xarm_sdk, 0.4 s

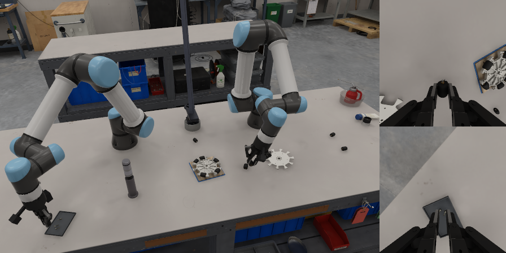R 607 -718 75, 0 0 -100, -71 -70 -1, 13. L 473 199 83, -14 -25 -96, -29 -92 28, 20. Camera 1388 -263 958, -82 14 -56, 20 98 -4
right.set_servo_cartesian([606.9, -717.9, 75.5, -179.7, 0.0, -45.2])
right.set_gripper_position(133)
left.set_servo_cartesian([473.0, 199.0, 83.3, 163.8, 3.3, -18.6])
left.set_gripper_position(200)

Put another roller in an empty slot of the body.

right.set_servo_cartesian([607.0, -717.8, 75.5, -179.7, 0.0, -45.2])
left.set_servo_cartesian([428.6, 109.7, 81.8, 158.8, 6.3, -13.5])
left.set_gripper_position(3)
